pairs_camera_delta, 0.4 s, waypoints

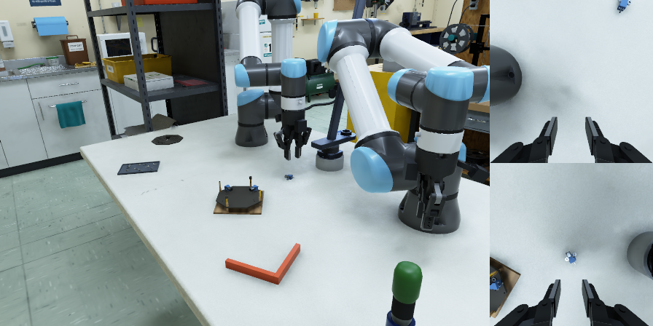R 159 -37 1194, 4 92 38, 90 -20 39, 32. L 380 107 753, 4 92 39, -24 39 -89, 41. Camera 1295, -5 -92 -38

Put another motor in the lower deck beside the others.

R: position x=-4 y=+5 z=+7 rotation rx=+1.1 ry=+22.6 rz=+9.3 grip=-4 | L: position x=+16 y=+23 z=-57 rotation rx=-0.3 ry=-3.7 rz=-1.7
